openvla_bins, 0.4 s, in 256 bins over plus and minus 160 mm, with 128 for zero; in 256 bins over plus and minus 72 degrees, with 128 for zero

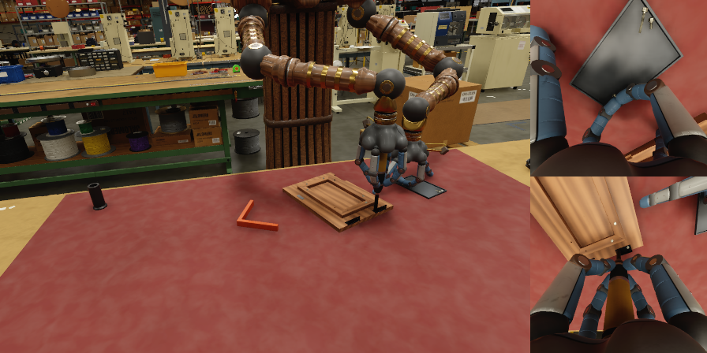R 344 9 981, 6 90 44, 81 21 -55, 24, tips 0 -21 177, 23 1 178, 0 22 177, -21 1 178. L 515 30 1198, 5 90 44, 44 38 -81, 0, tips 0 8 162, 137 0 165, 0 -8 162, -137 0 164. Base. Camera 589, -5 -89 -44

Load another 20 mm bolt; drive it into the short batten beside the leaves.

128 128 128 128 128 128 12 128 128 128 128 128 128 128 128 128 129 128 127 128 119 124 128 128 128 0 128 128 128 126 128 130 128 128 128 134 128 132 128 128 128
